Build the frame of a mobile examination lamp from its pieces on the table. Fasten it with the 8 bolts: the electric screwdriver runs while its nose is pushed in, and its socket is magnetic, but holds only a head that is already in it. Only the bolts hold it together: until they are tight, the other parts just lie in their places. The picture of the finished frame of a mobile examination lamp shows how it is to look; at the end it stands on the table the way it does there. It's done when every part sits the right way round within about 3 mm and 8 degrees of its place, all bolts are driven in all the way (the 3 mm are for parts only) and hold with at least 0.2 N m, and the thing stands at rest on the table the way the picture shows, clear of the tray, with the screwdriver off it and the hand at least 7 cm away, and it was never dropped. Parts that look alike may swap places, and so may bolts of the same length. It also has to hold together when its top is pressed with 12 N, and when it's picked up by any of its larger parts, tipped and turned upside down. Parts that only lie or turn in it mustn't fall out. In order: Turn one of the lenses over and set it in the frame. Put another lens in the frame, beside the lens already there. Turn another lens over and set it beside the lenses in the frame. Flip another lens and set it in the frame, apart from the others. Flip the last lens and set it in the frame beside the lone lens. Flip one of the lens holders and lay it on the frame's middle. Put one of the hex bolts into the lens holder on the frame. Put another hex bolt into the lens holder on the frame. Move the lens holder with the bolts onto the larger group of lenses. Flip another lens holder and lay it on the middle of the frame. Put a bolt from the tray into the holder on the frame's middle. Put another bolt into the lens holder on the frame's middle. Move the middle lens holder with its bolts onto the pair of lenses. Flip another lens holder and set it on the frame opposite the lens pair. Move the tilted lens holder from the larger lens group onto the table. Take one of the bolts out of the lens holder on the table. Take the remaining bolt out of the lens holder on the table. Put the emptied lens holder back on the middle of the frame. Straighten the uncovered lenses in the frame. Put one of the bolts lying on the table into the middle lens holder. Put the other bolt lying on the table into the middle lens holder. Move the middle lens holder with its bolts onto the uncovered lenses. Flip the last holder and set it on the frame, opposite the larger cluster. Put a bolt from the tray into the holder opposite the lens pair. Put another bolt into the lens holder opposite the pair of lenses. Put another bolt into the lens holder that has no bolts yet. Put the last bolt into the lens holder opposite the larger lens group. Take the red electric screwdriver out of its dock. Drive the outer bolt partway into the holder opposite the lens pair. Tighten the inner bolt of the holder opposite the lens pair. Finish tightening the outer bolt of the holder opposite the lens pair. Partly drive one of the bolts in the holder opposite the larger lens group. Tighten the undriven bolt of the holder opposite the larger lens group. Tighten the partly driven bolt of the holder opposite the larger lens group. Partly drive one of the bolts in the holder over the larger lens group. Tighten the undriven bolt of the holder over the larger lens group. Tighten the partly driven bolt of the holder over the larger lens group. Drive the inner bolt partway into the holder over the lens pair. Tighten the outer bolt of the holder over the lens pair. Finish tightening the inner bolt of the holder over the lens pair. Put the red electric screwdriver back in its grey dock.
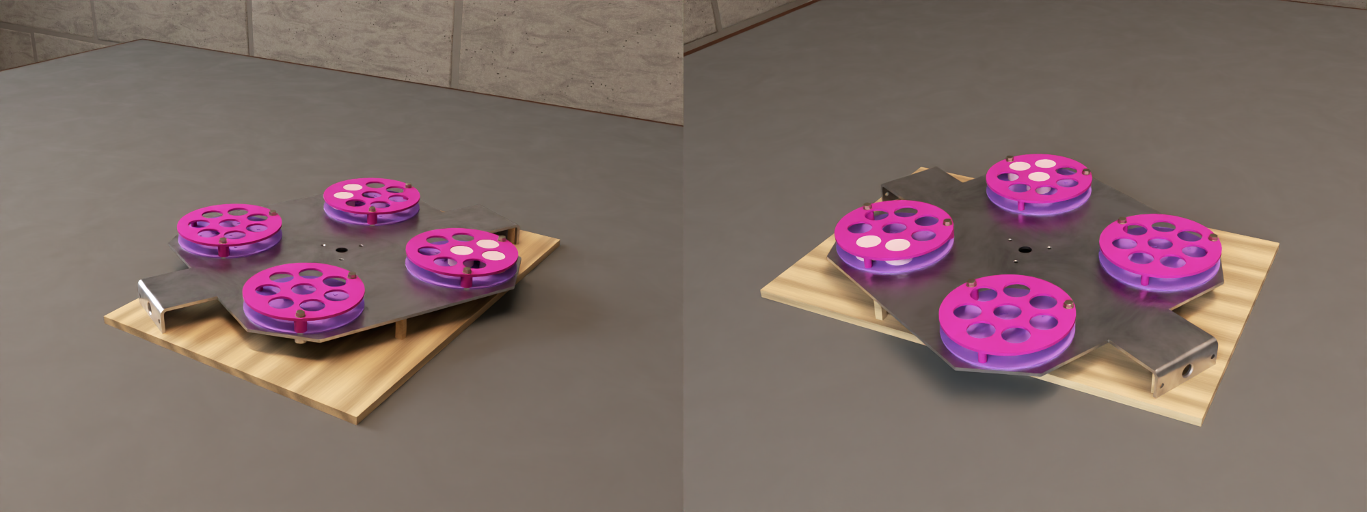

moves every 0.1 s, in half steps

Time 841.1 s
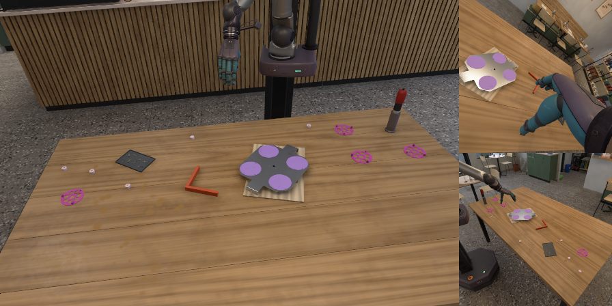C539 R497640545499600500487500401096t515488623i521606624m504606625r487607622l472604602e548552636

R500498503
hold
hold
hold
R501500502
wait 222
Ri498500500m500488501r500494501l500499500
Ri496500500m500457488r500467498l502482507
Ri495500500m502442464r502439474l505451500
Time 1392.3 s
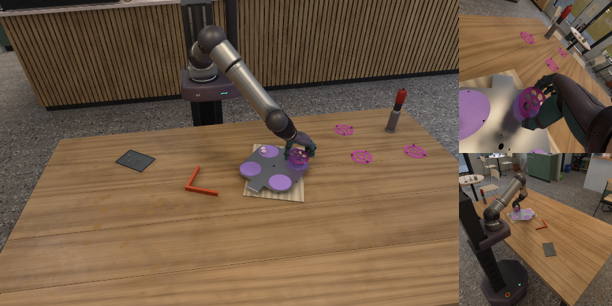C539 R559704498500600504592499539080t516500625i521594625m504596626r488591622l472590609e480595521

hold
Rt499509500
hold
hold
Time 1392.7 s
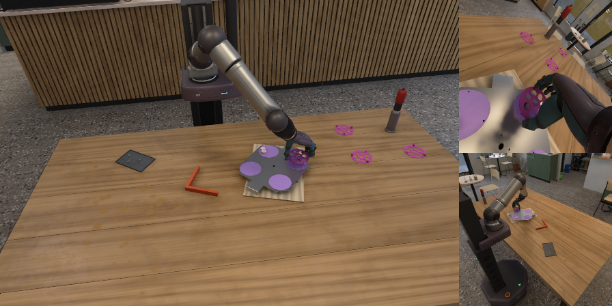C539 R559704498500600504592499539080t515500624i521594625m504596626r488591622l472590609e480595521

hold
hold
hold
hold
hold
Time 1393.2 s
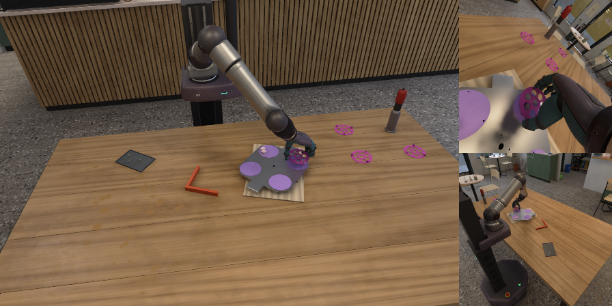C539 R559704498500600504592499539080t515500624i521594625m504596626r488591622l472590609e480595521

hold
Rt500509501
hold
hold
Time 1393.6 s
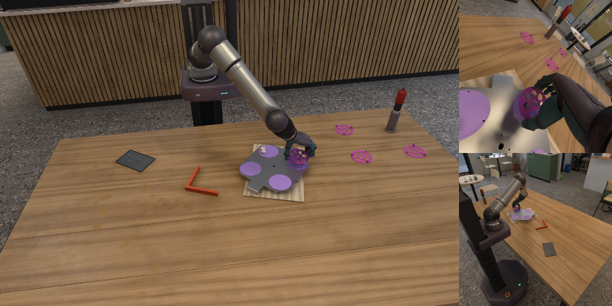C539 R559704498500600504592499539080t515500624i521594625m504596626r488591622l472590609e480595521

hold
hold
hold
hold
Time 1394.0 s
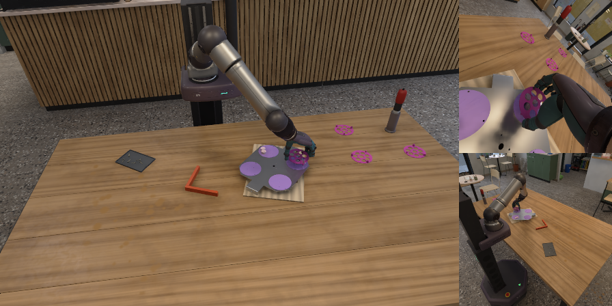C539 R559704498500600504592499539080t515500624i521594625m504596626r488591622l472590609e480595521

hold
hold
R498498501499500498500
R497500502495500496500m500496500
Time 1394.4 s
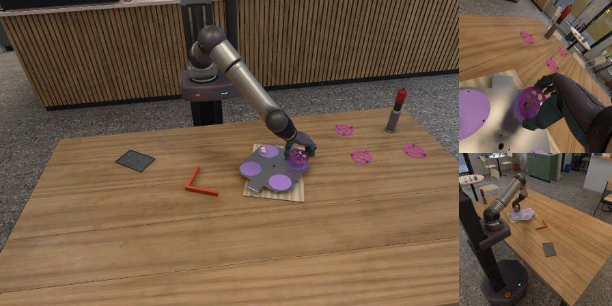C539 R559704498500600504592498539080t515500624i521594625m504596626r488591622l472590609e480595521

R497500502492500496500
R496506505488500494500
R496510505488498494500
R497516502
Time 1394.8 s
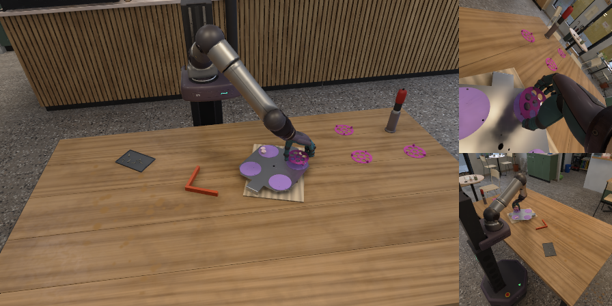C539 R559705498503600498592498539080t515500624i521594625m504596626r488591622l472590609e478595520

R497516502
R498512501497500500500
R498508501
hold
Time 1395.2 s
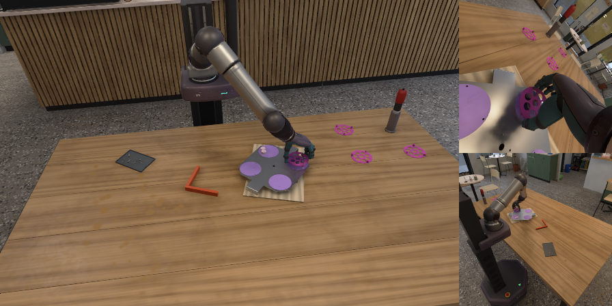C539 R559708498504600496592498539080t515500624i521594625m504596626r488591622l472590609e478596520

Rt501509501
hold
hold
hold
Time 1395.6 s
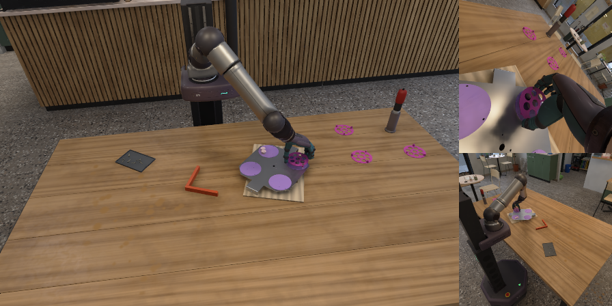C539 R558708498504600496592498539080t516500624i521594625m504596626r488591622l472590609e478596520

hold
Rt499509501i500495501
hold
Rt499509500
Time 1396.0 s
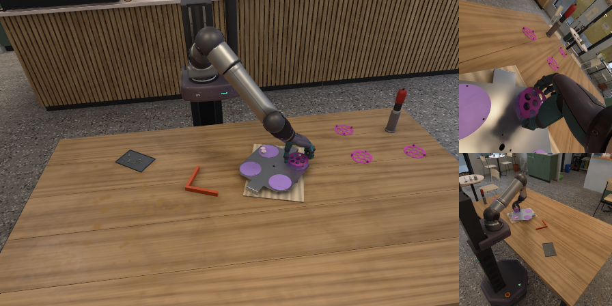C539 R558708498504600496592498539080t515500625i521594625m504596626r488591622l472590609e478596520

hold
hold
Rm500496499
Rt500509501
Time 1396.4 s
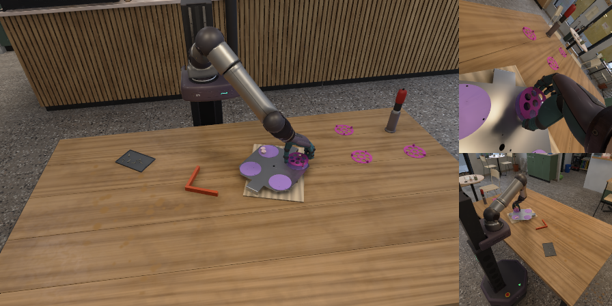C539 R558708498504600496592498539080t515500624i521594626m504596625r488591622l472590609e478596520

hold
hold
hold
hold
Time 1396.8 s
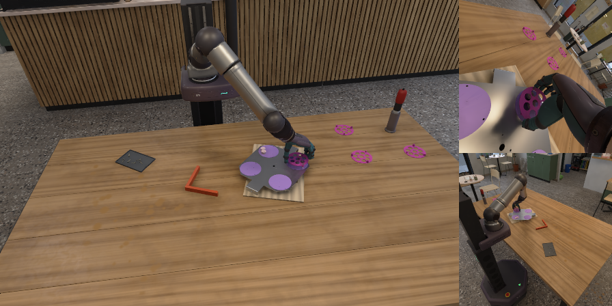C539 R558708498504600496592498539080t515500624i521594626m504596625r488591622l472590609e478596520

hold
hold
hold
hold
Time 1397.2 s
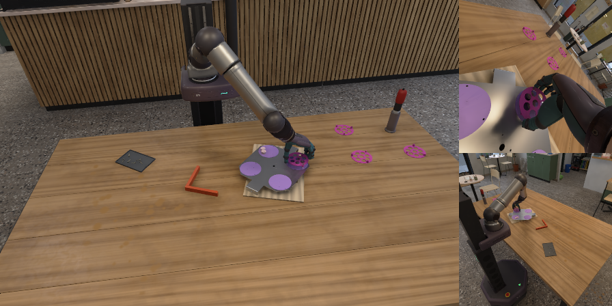C539 R558708498504600496592498539080t515500624i521594626m504596625r488591622l472590609e478596520

hold
Ri500496500
hold
hold
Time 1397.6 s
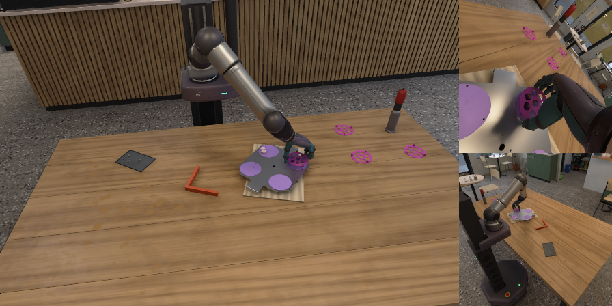C539 R558708498504600496592498539080t515500624i521594625m504596625r488591622l472590609e478596520

hold
hold
hold
hold
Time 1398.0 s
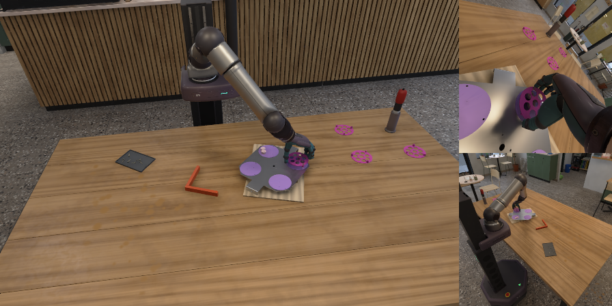C539 R558708498504600496592498539080t515500624i521594625m504596625r488591622l472590609e478596520

hold
hold
Rt501509501
hold
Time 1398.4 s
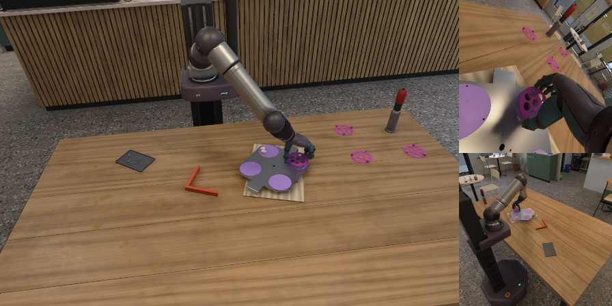C539 R558708498504600496592498539080t516500624i521594625m504596625r488591622l472590609e478596520

hold
Rt500509500
hold
hold
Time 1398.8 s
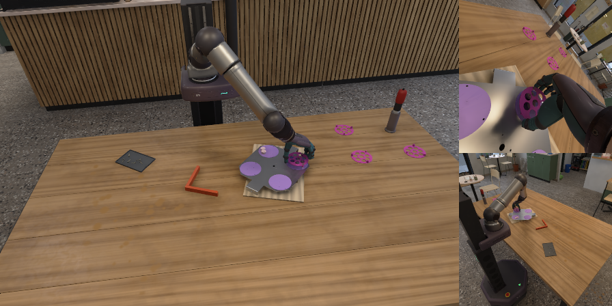C539 R558708498504600496592498539080t516500624i521594625m504596625r488591622l472590609e478596520

Rt499509501
hold
hold
Ri499496501
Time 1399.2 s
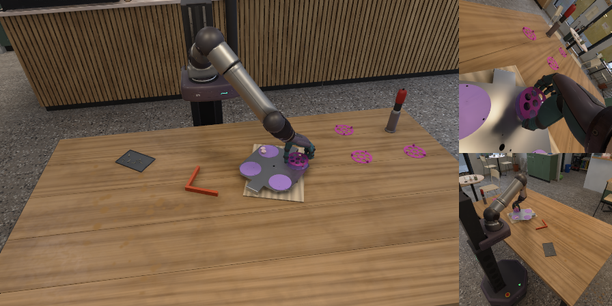C539 R558708498504600496592498539080t515500624i521594625m504596625r488591622l472590609e478596520

hold
hold
hold
hold
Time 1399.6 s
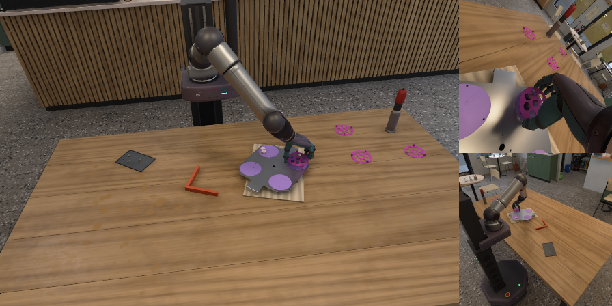C539 R558708498504600496592498539080t515500624i521594626m504596625r488591622l472590609e478596520

hold
hold
hold
hold
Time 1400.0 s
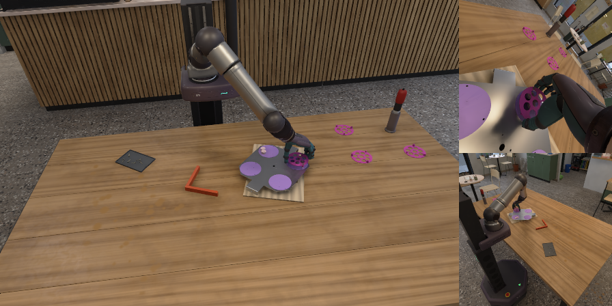C539 R558708498504600496592498539080t515500624i521594626m504596625r488591622l472590609e478596520

R500498503498502501500
R500498503500502503500
hold
hold
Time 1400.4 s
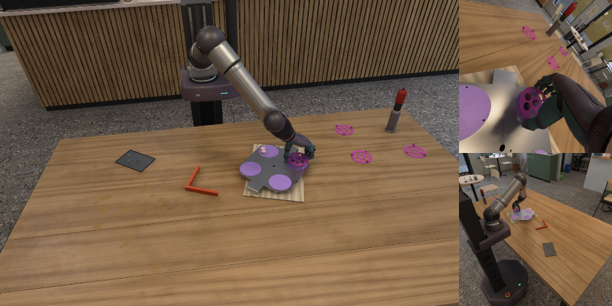C539 R559708498502600496592499539080t515500624i521594626m504596625r488591622l472590609e478596520

hold
hold
hold
hold
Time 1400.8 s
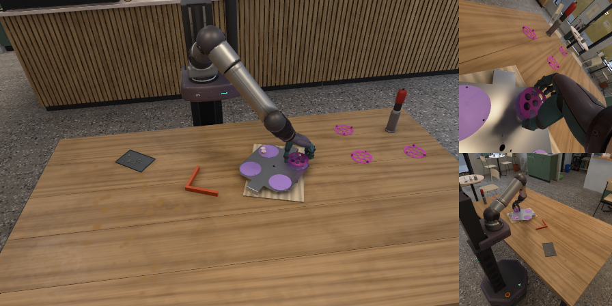C539 R559708498502600496592500539080t515500624i521594626m504596625r488591622l472590609e479596520

hold
hold
hold
hold
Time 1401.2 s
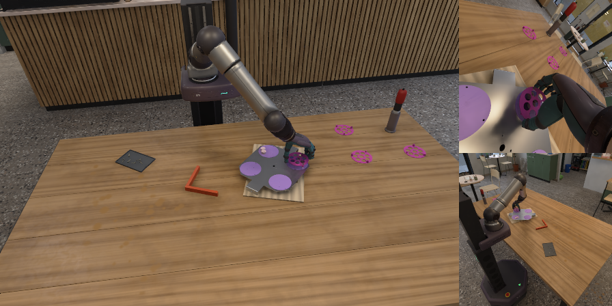C539 R559708498502600496592500539080t515500624i521594626m504596625r488591622l472590609e479596520

hold
hold
Ri500496500
hold
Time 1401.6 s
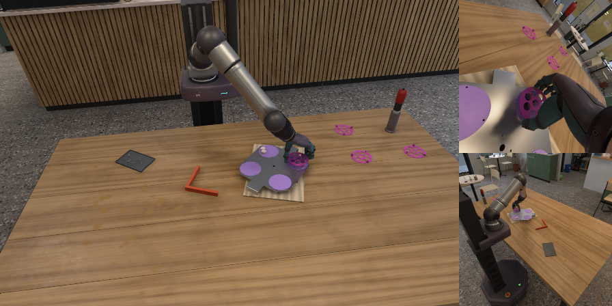C539 R559708498502600496592500539080t515500624i521594625m504596625r488591622l472590609e479596520

hold
hold
hold
hold
